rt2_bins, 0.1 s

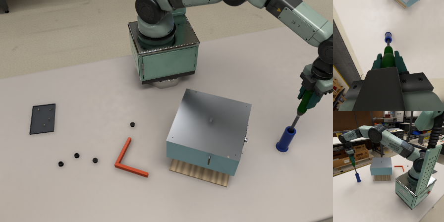R 519 344 287, 0 -1 -100, -99 -13 0, 34. Camera 1046 -285 1085, -60 17 -78, 27 96 0

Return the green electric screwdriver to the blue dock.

0 129 128 119 128 128 128 254
